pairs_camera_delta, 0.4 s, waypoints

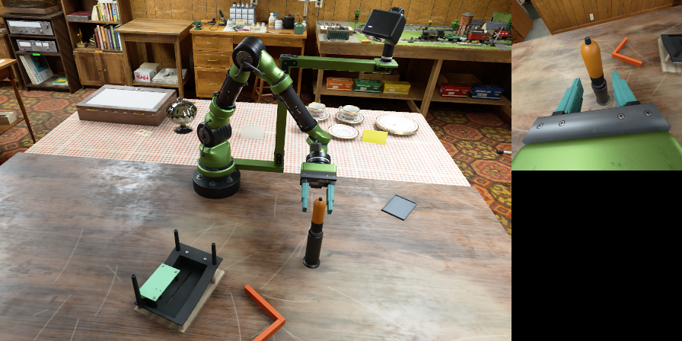R 161 96 939, -11 86 -50, -99 -8 8, 54. Camera 1515, 2 -84 -55

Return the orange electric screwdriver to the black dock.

position x=+1 y=-11 z=+5 rotation rx=+0.0 ry=+0.1 rz=+0.1
